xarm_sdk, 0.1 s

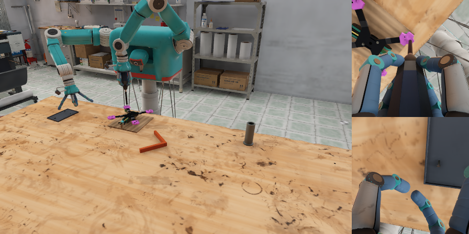R 429 -256 51, 9 27 -96, -78 -58 -24, 7, tips 0 -10 111, 96 0 109, 0 11 112, -92 0 112. L 313 16 190, 0 1 -100, -13 -99 -1, 27, tips 0 20 122, 20 0 122, 0 -20 122, -20 0 122. Base. Camera 1450 790 635, -83 -34 -44, -38 93 0
right.set_servo_cartesian([428.9, -255.8, 50.7, -166.0, 9.0, -51.3])
right.set_gripper_position(49)
right.move_thumb(0.0, -10.1, 111.2)
right.move_index(96.0, 0.0, 108.6)
right.move_middle(0.0, 10.6, 111.6)
right.move_ring(-92.1, 0.0, 112.2)
left.set_servo_cartesian([313.5, 16.0, 190.1, -179.6, 0.0, -7.7])
left.set_gripper_position(181)
left.move_thumb(0.0, 20.0, 121.6)
left.move_index(20.5, 0.0, 121.6)
left.move_middle(0.0, -20.3, 122.1)
left.move_ring(-19.8, 0.0, 121.9)
base.move(0.0, 0.0, 0.0)

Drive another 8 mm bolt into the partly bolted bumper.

right.set_servo_cartesian([431.8, -269.5, 47.7, -171.1, 9.7, -69.1])
right.set_gripper_position(48)
right.move_thumb(0.0, -10.6, 111.5)
right.move_index(96.8, 0.0, 108.3)
right.move_middle(0.0, 10.5, 111.6)
right.move_ring(-95.4, 0.0, 109.0)
left.set_servo_cartesian([313.4, 16.0, 191.1, -179.6, 0.0, -7.7])
left.set_gripper_position(83)
left.move_thumb(0.0, -4.8, 105.7)
left.move_index(-15.5, -1.0, 95.6)
left.move_middle(-1.0, 15.7, 95.2)
left.move_ring(15.2, -1.0, 96.9)
